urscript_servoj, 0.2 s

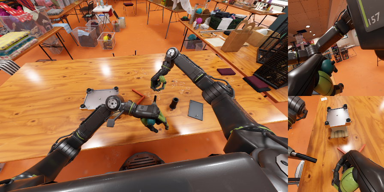R joints 65 27 -54 63 97 -104 -18, 468 -154 163, -68 -7 -73, 30 88 -36, 0, tips 17 41 106, 19 53 108, 7 45 63, -11 43 56, -22 42 51. L joints 30 19 -49 117 99 -65 -30, 229 -100 206, -47 -52 -71, 6 79 -61, 20, tips 15 -22 124, 15 -72 125, 7 -44 75, -10 -37 71, -21 -33 68. Torso joints 410. Base. Head -8 52. Camera 98 -11 612, 61 -8 -79, -14 -99 0
servoj([1.1360, 0.4797, -0.9430, 1.1026, 1.6851, -1.8148, -0.3134]) # right
rq_move(255) # right
set_thumb([0.017, 0.041, 0.106]) # right
set_index([0.019, 0.053, 0.108]) # right
set_middle([0.007, 0.045, 0.063]) # right
set_ring([-0.011, 0.043, 0.056]) # right
set_little([-0.022, 0.042, 0.051]) # right
servoj([0.5265, 0.3299, -0.8518, 2.0357, 1.7303, -1.1261, -0.5309]) # left
rq_move(201) # left
set_thumb([0.015, -0.022, 0.124]) # left
set_index([0.015, -0.072, 0.125]) # left
set_middle([0.007, -0.044, 0.075]) # left
set_ring([-0.010, -0.037, 0.071]) # left
set_little([-0.021, -0.033, 0.068]) # left
set_torso([0.410])
set_base([0.000, 0.000, 0.0000])
set_head([-0.1358, 0.9037])

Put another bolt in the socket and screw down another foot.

servoj([1.1531, 0.4286, -0.9700, 1.0497, 1.7421, -1.8648, -0.3929]) # right
set_thumb([0.019, 0.051, 0.100]) # right
set_index([0.022, 0.041, 0.098]) # right
set_little([-0.022, 0.041, 0.052]) # right
servoj([0.5333, 0.3304, -0.8517, 2.0429, 1.7258, -1.1261, -0.5228]) # left
rq_move(200) # left
set_index([0.015, -0.071, 0.125]) # left
set_middle([0.007, -0.045, 0.073]) # left
set_ring([-0.010, -0.042, 0.060]) # left
set_little([-0.022, -0.041, 0.052]) # left
set_torso([0.408])
set_base([0.000, 0.000, 0.0002])
